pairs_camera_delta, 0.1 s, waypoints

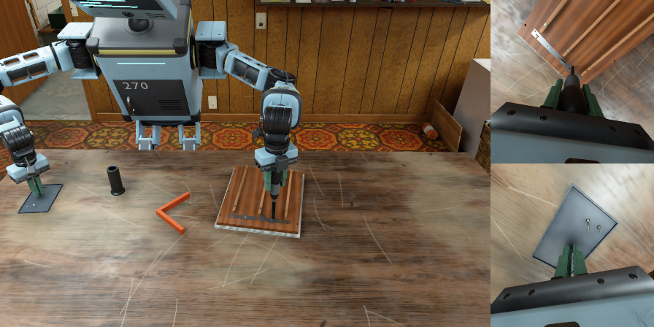R -704 95 1292, 0 83 56, -63 44 -64, 6. L 86 60 1105, 1 83 56, 91 -24 33, 36. Base. Camera 1587, 0 -83 -56

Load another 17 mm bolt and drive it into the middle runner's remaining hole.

R: position x=+6 y=+5 z=+3 rotation rx=-0.1 ry=-0.2 rz=-0.9 grip=-6 | L: position x=+2 y=+0 z=+0 rotation rx=+0.1 ry=-0.1 rz=+0.3 grip=-36 | base forward=+0 left=+0 turn_left=+0.0
